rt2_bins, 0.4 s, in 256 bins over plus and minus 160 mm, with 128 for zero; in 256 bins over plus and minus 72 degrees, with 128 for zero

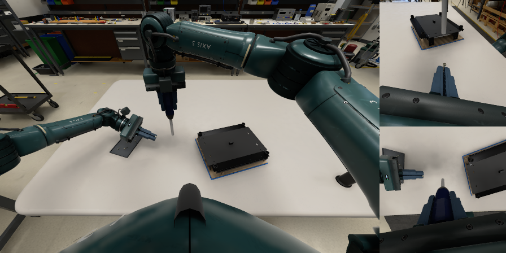R 477 70 1020, 0 0 -100, 16 -99 0, 29. L 494 159 842, -16 -90 -41, -95 26 -19, 2. Base. Head 0 45. Camera 111 0 1291, 71 0 -71, 0 -100 0

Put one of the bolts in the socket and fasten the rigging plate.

0 128 128 128 128 128 128 255 122 88 132 102 151 129 243 128 128 128 128 128
